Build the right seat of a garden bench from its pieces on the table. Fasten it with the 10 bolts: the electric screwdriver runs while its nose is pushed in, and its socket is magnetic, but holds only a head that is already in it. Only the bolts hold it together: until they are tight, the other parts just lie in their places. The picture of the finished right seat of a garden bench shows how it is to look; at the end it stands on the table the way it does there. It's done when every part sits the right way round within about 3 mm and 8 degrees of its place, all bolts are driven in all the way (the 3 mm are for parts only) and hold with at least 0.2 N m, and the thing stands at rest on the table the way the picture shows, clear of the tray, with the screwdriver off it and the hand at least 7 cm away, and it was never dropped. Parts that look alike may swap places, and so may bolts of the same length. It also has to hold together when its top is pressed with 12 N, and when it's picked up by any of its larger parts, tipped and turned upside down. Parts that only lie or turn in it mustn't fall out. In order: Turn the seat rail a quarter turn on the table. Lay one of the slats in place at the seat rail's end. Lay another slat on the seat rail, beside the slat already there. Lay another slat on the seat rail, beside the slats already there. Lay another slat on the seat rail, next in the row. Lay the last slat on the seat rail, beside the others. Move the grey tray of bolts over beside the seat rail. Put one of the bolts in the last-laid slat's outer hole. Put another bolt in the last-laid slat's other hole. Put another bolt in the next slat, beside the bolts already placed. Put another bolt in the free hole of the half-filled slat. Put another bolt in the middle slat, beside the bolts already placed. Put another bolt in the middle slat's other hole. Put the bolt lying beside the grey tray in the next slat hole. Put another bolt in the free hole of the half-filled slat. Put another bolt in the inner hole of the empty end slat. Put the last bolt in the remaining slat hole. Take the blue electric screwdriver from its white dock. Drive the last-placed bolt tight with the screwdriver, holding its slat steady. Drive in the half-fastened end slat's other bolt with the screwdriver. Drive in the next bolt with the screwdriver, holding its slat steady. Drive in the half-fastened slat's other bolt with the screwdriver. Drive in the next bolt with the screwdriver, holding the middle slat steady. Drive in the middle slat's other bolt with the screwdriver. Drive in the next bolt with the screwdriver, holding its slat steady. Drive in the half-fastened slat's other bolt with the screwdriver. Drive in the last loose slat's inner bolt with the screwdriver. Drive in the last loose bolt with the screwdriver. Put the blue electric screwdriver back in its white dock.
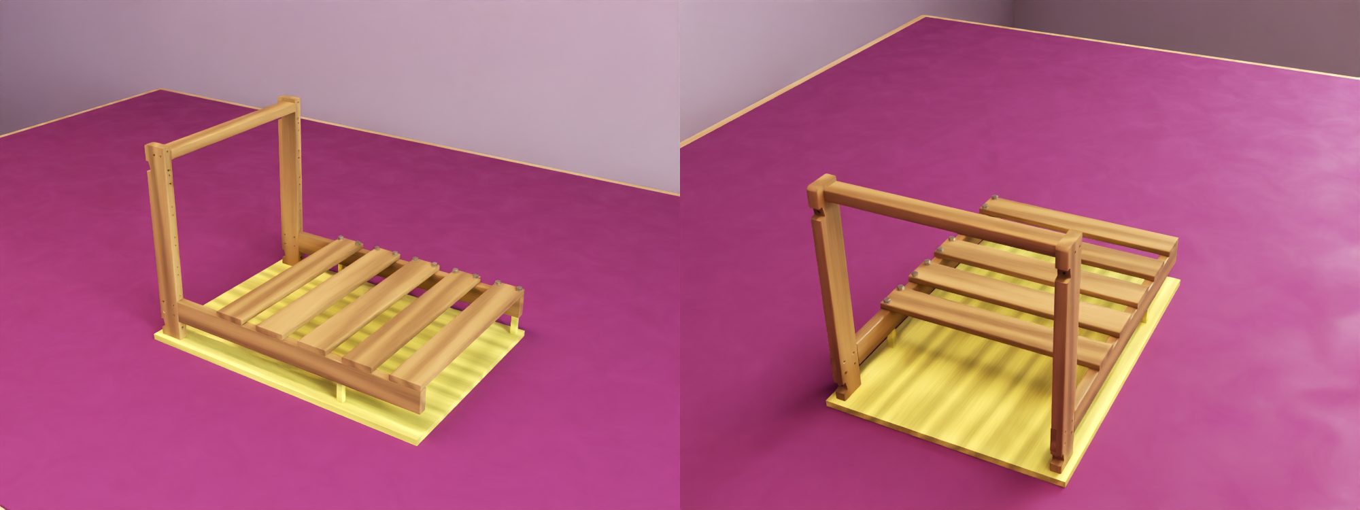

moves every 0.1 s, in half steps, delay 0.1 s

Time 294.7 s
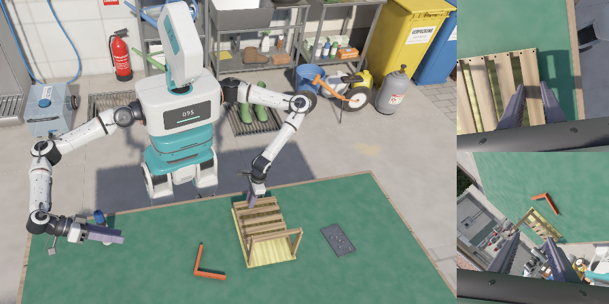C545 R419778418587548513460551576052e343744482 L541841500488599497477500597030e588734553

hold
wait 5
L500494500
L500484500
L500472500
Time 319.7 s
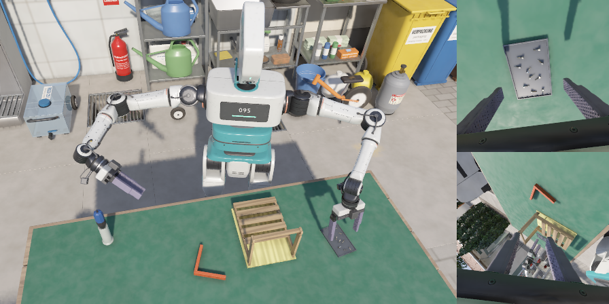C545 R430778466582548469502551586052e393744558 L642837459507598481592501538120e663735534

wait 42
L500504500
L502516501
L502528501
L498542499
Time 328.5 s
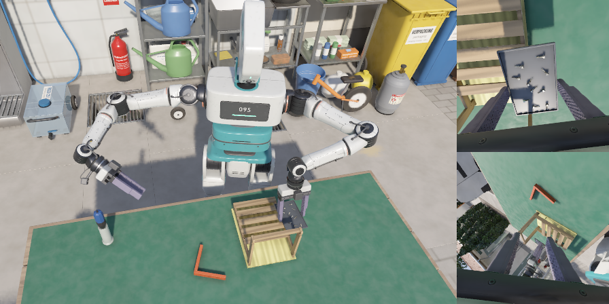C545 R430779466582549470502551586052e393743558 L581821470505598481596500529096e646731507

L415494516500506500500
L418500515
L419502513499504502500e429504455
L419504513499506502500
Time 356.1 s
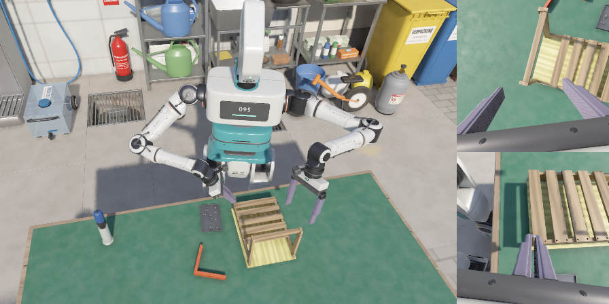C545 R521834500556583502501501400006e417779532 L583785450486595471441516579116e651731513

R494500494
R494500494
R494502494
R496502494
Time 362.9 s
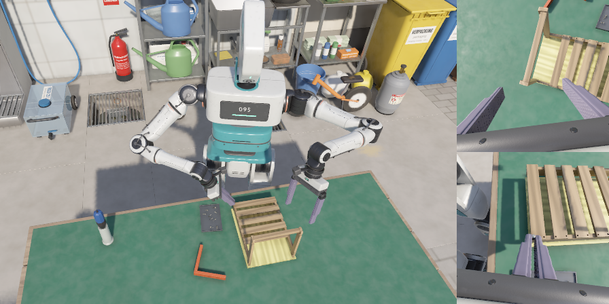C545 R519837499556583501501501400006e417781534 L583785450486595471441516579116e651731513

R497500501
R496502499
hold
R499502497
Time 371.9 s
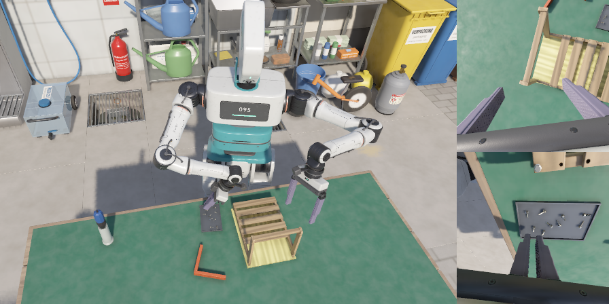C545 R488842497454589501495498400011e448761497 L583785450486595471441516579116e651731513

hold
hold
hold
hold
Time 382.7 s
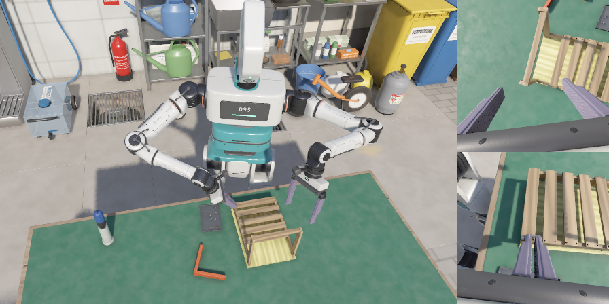C545 R521835493555583509515501401006e418759514 L583785450486595471441516579116e651731513

R497504501
R499504502
R500506500
R503508499e504498495
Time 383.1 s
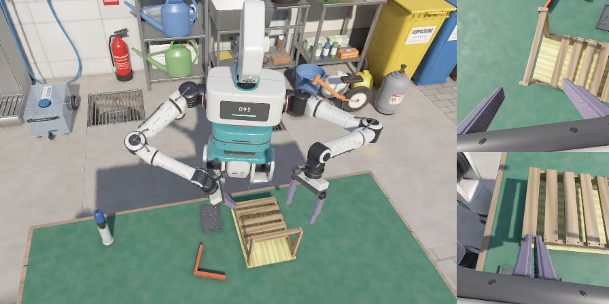C545 R521835493555583510515502401006e417759515 L583785450486595471441516579116e651731513

R503510499
R503508499
R500498500
hold
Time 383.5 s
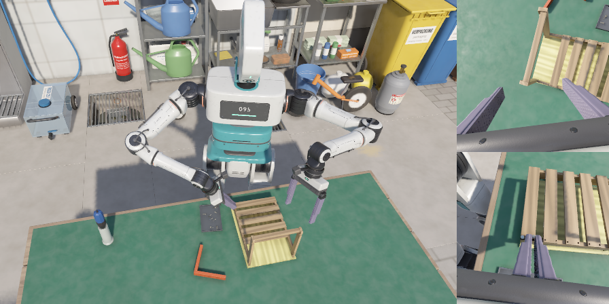C545 R521836493556582510515502401006e418759514 L583785450486595471441516579116e651731513

hold
hold
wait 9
R500498500
hold
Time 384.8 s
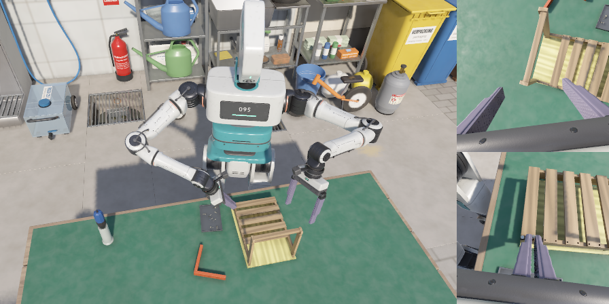C545 R521836493555583510515502401006e418759514 L583785450486595471441516579116e651731513

R497500501
hold
R497502501
R498502499
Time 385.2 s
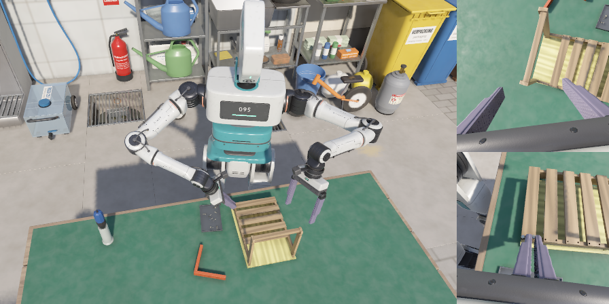C545 R521836493555583510515502401006e418759514 L583785450486595471441516579116e651731513

R501502498
hold
R504500501
R501502503
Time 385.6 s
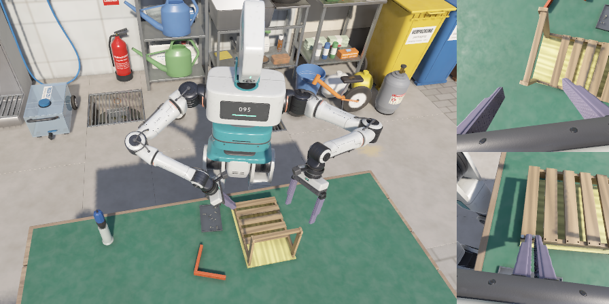C545 R521836493555583510515502401006e418759514 L583785450486595471441516579116e651731513

hold
hold
R498502499
hold
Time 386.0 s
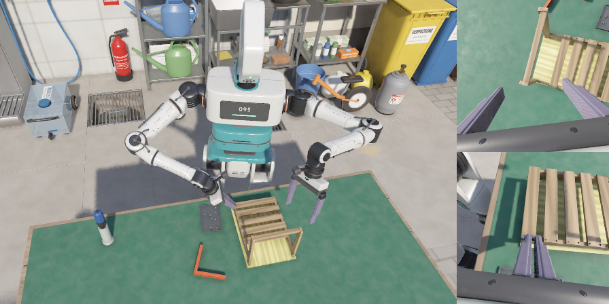C545 R521836493556582510515501401006e418759515 L583785450486595471441516579116e651731513

hold
hold
hold
Re498538523
R500504500499502502500
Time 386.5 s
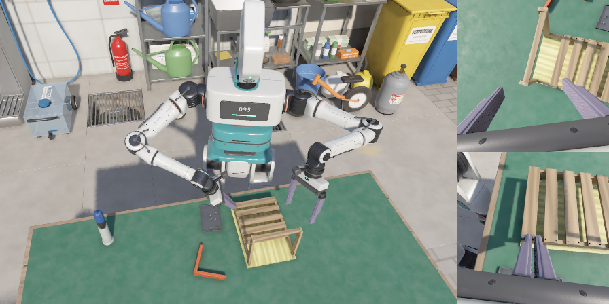C545 R521836493556582510515502401006e418759515 L583785450486595471441516579116e651731513

R500506500
R501498498500498500500e499492496
hold
R501498498
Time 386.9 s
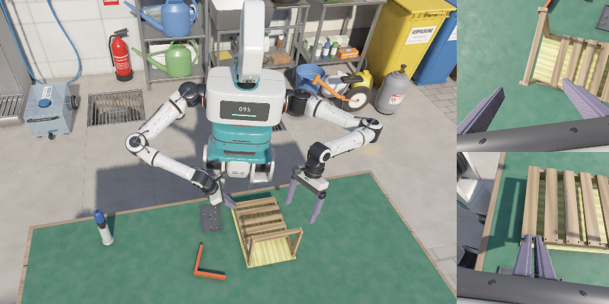C545 R521836493556583510515502401006e417764517 L583785450486595471441516579116e651731513

hold
hold
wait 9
R500500500500502500500
hold
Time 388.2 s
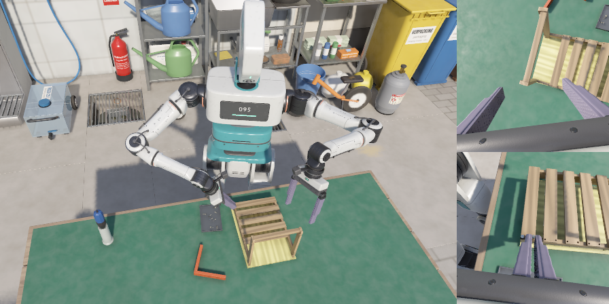C545 R521836493556583510515502401006e418763517 L583785450486595471441516579116e651731513

R499500502499502502500
R499502502
hold
R498502499
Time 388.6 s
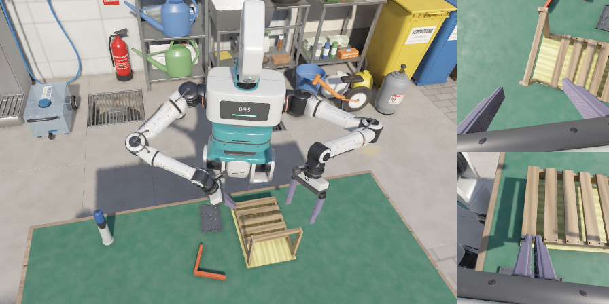C545 R521836493555583509514501401006e417763517 L583785450486595471441516579116e651731513

hold
R499502497
hold
R501502496
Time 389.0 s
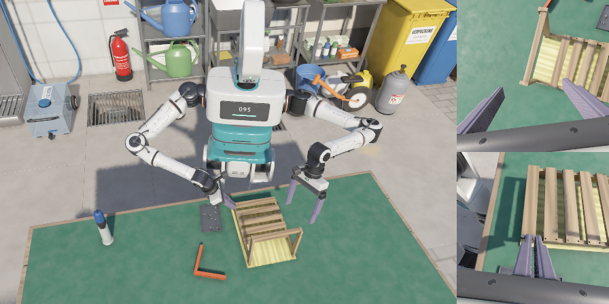C545 R520836493555583509514501401006e417763517 L583785450486595471441516579116e651731513

R503502497
hold
R501500503
hold
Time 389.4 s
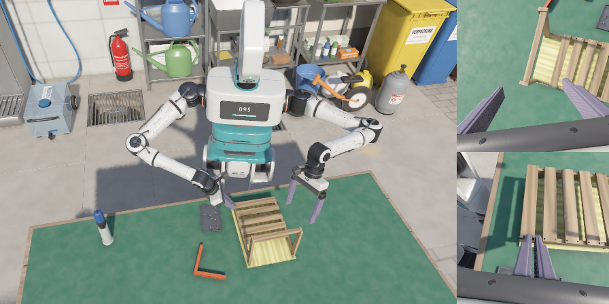C545 R521837493555583509514502401006e418763517 L583785450486595471441516579116e651731513

R499500502
hold
hold
hold
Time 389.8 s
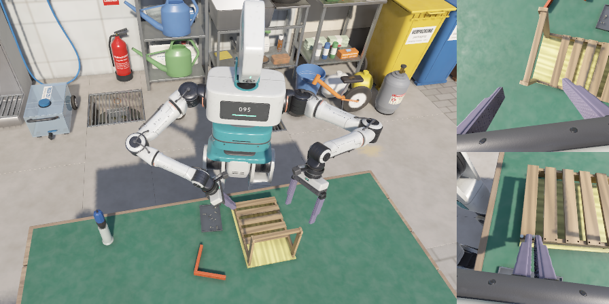C545 R521837493555583509514501401006e418763517 L583785450486595471441516579116e651731513

hold
hold
Re501542526
R497502501
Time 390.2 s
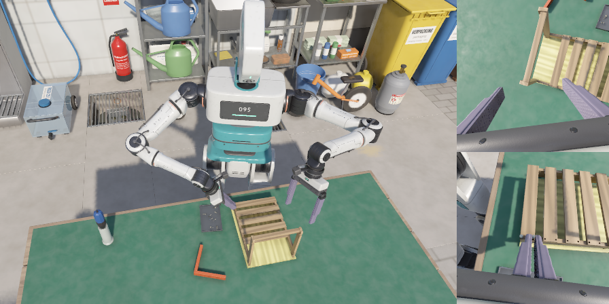C545 R521836493555583509514501401006e418763517 L583785450486595471441516579116e651731513

hold
R503498499e501492492
hold
hold
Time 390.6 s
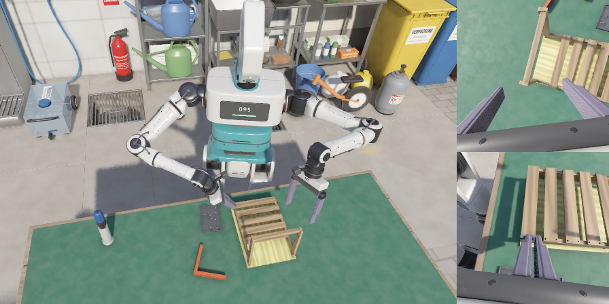C545 R521836493555583509514501401006e418768520 L583785450486595471441516579116e651731513

hold
hold
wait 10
R500500500501498498500
R499500502
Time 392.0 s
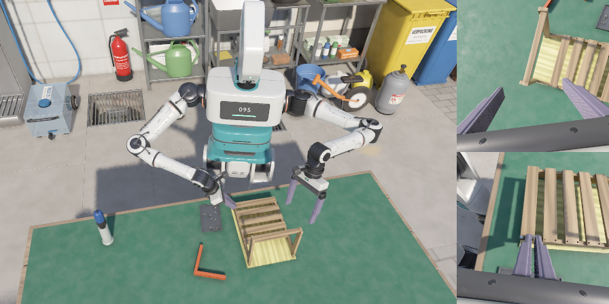C545 R521836493555583509514501401006e418768519 L583785450486595471441516579116e651731513

R497502503
R497502501
R498502499
R499502497
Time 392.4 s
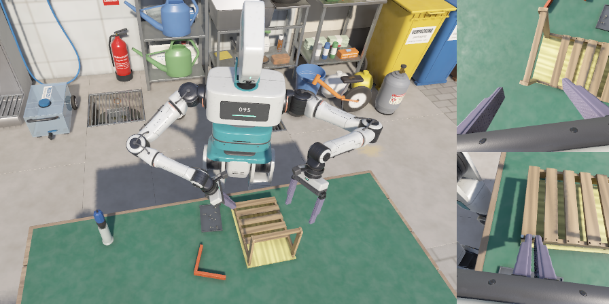C545 R521836493556583510515502401006e418768520 L583785450486595471441516579116e651731513

R501502496
R503502497
hold
R504500501
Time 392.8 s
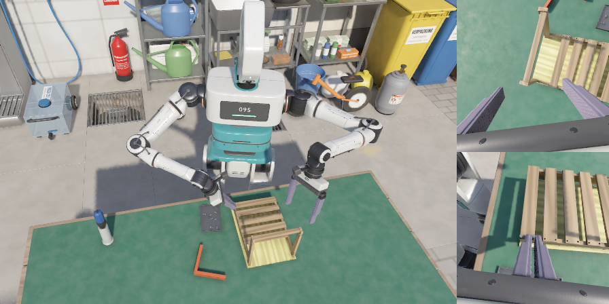C545 R521837493556583510515502401006e418768519 L583785450486595471441516579116e651731513

hold
R503500503
R502500505
hold
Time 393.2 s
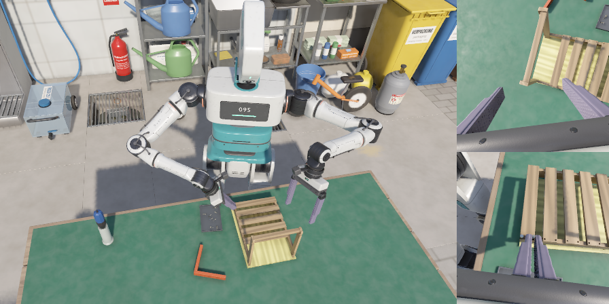C545 R521837493555583509515501401006e418768519 L583785450486595471441516579116e651731513

R501502504
R499502502500500500500
R500502500
hold
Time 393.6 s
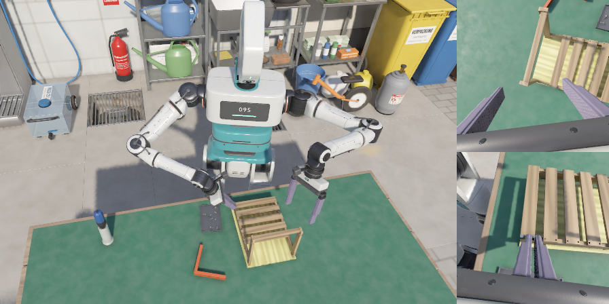C545 R521837493556583509514501401006e418768519 L583785450486595471441516579116e651731513

hold
hold
hold
Re504534523
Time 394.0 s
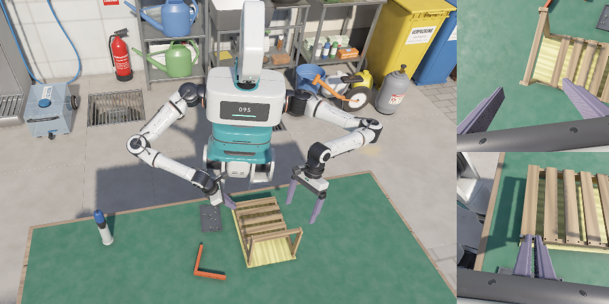C545 R521837493555583509515501401006e418768519 L583785450486595471441516579116e651731513

R498500499
R496502501
R496504501
R497504501
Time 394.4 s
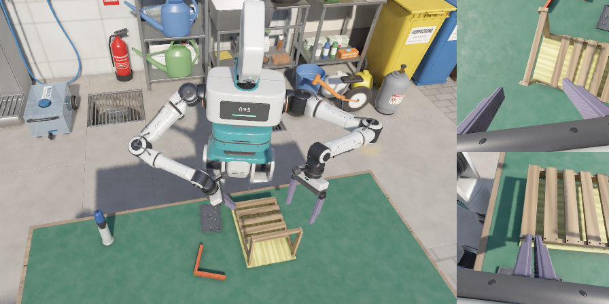C545 R521837493556583509515501401006e418772522 L583785450486595471441516579116e651731513

R497496501
hold
hold
hold
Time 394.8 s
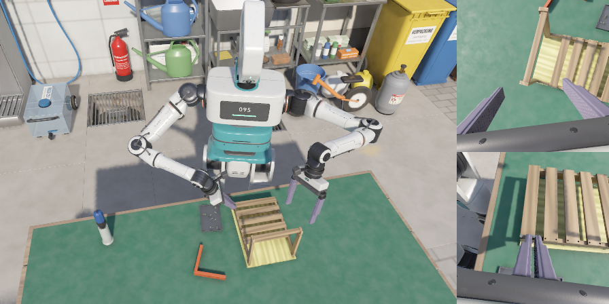C545 R521837493556583509515501401006e418772523 L583785450486595471441516579116e651731513

hold
hold
hold
hold
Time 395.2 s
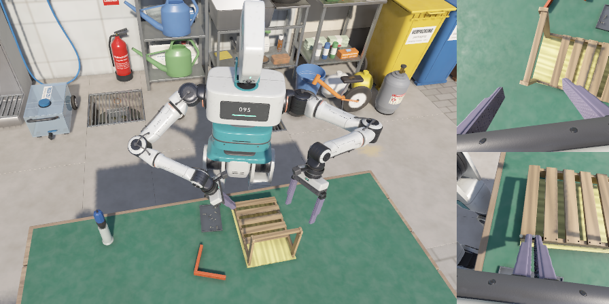C545 R520837493556583509515501401006e418772523 L583785450486595471441516579116e651731513

hold
hold
hold
hold
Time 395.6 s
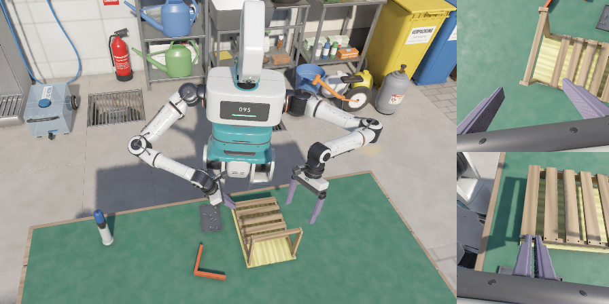C545 R520837493555583509515501401006e418772522 L583785450486595471441516579116e651731513

hold
hold
R500500500500502500500
R502500501
R503500503
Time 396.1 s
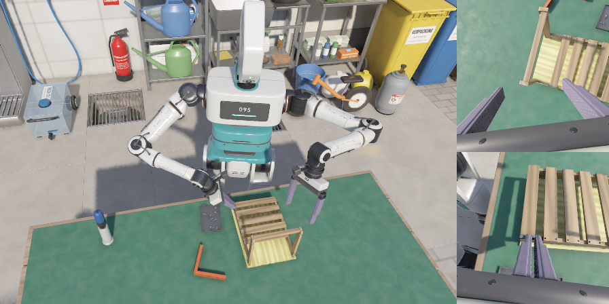C545 R520837493556583509514501401006e418772523 L583785450486595471441516579116e651731513

R503502503
R499502502
R497502501
R497502501
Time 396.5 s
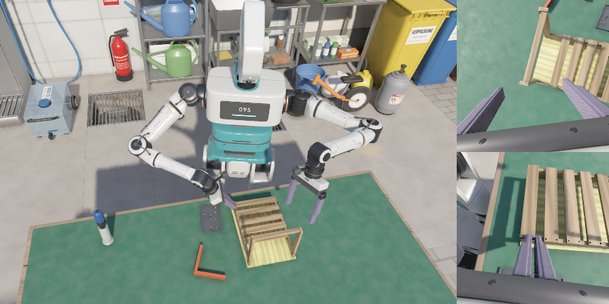C545 R521837493556583509514501401006e418772523 L583785450486595471441516579116e651731513

R498502499
R499502497
R501502498
R503500499
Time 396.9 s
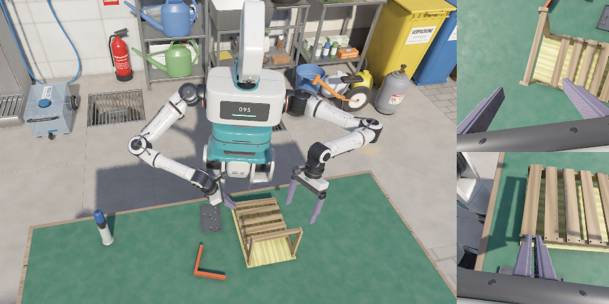C545 R521837493556583509514501401006e418773523 L583785450486595471441516579116e651731513

R502500501
hold
R499502502
hold
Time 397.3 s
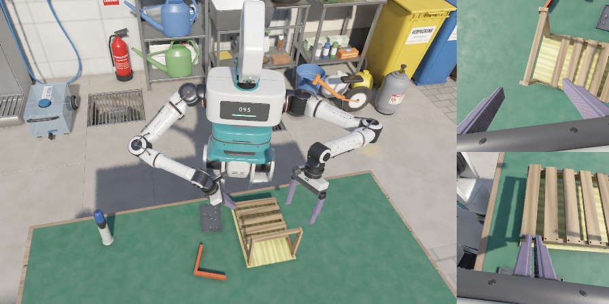C545 R521837493556583509514501401006e418773523 L583785450486595471441516579116e651731513

hold
hold
Re506520513
hold
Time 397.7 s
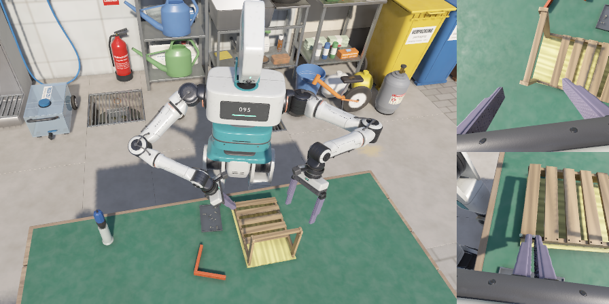C545 R521837493556583509514501401006e418773523 L583785450486595471441516579116e651731513

hold
R502500501500498500500
hold
R502502501
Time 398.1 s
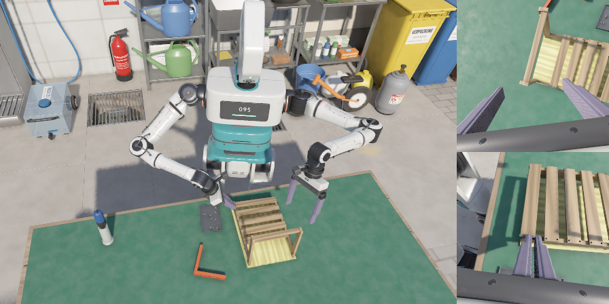C545 R521838493555583509515501401006e419775524 L583785450486595471441516579116e651731513

hold
hold
R502500501
hold
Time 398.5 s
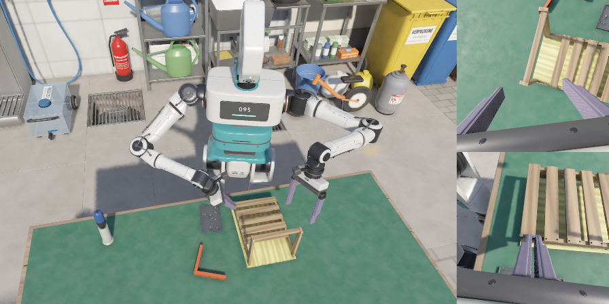C545 R521838493555583509515501401006e419775524 L583785450486595471441516579116e651731513

hold
hold
hold
hold
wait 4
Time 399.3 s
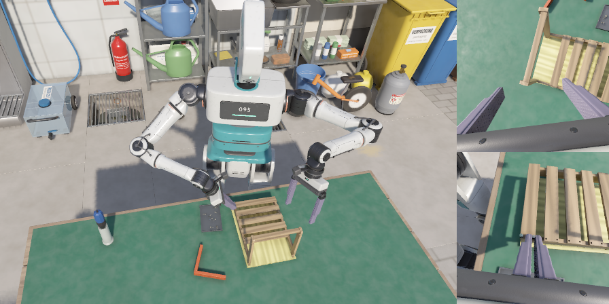C545 R521838493555583509515501401006e419775524 L583785450486595471441516579116e651731513

hold
hold
hold
hold
hold
